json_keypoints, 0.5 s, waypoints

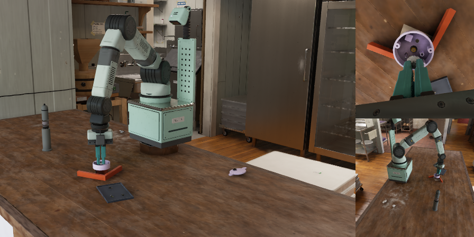R 418 139 73, -1 -1 -100, -86 51 0, 8. Camera 1214 1442 597, -66 -71 -23, -74 68 1
{"arm": {"points": [418.6, 140.4, 193.3, 430.1, 131.5, 73.4, 405.7, 145.9, 73.3]}}

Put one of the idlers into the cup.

{"arm": {"points": [418.6, 140.3, 190.4, 426.5, 133.6, 70.4, 409.3, 143.8, 70.3]}}
